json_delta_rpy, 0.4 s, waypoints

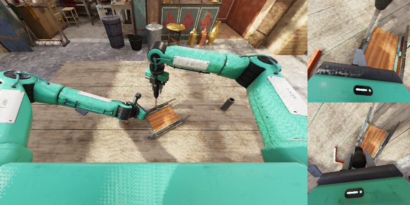R 554 -15 208, -1 0 -100, -50 -86 1, 38. L 520 42 53, 50 -51 -70, -71 -70 0, 0. Base. Head 0 52. Camera 129 1 638, 61 0 -79, 0 -100 0

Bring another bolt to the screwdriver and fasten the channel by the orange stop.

{"right": {"position": {"x": 0.5, "y": 0.0, "z": 0.7}, "grip": 0.25}, "left": {"position": {"x": 0.2, "y": 0.6, "z": -6.5}, "rotation": {"roll": 0.5, "pitch": 0.5, "yaw": 0.1}}, "base": {"forward": 0.0, "left": 0.2, "turn_left": 0.0}, "head": {"pan": 0.1, "tilt": 0.0}}
